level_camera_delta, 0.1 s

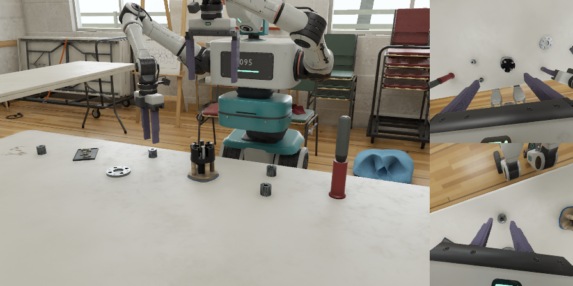R -237 441 1335, 0 100 0, 64 0 -77, 50. L -9 189 1141, 0 100 -1, -90 0 43, 128. Base. Camera 515, 0 33 94, 100 1 0

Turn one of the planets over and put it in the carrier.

R502517499499505499500 L500500500 B500500500
